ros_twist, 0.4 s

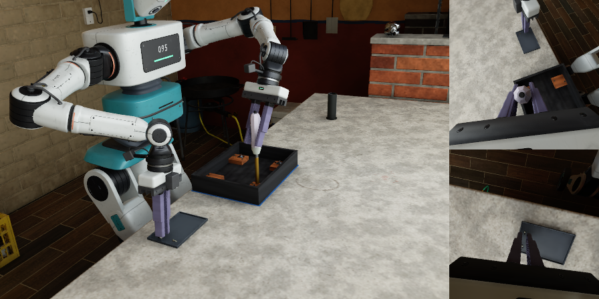R 402 -404 28, 1 -14 -99, -9 99 -14, 12. L 513 -89 177, -9 -42 -90, -98 21 0, 29. Base. Camera 1050 -1151 637, -48 80 -38, 87 49 -5

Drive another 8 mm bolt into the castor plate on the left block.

right_twist: {linear: {x: -0.001, y: -0.003, z: -0.028}, angular: {x: 0.00, y: 0.00, z: -0.01}}
right_gripper: {position: 0.012}
left_twist: {linear: {x: 0.000, y: 0.000, z: 0.000}, angular: {x: 0.00, y: 0.00, z: 0.00}}
left_gripper: {position: 0.000}
cmd_vel: {linear: {x: 0.000, y: 0.000}, angular: {z: 0.000}}
